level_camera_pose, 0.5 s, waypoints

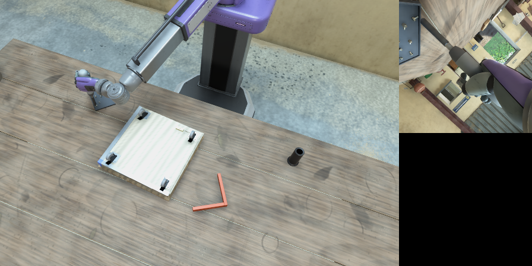R -430 938 870, -37 5 93, -91 18 -37, 0, tips 35 64 102, 19 32 74, 6 29 74, -8 26 69, -20 27 71. Base. Camera 1107, 5 85 53, 100 -5 0
R392734468463505593409518463000t500500500i500500500m500500500r500500500l500500500 B500500500

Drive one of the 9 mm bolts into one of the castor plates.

R393737470462505592409518462000t499501499i500500499m500500501r499503483l502499477
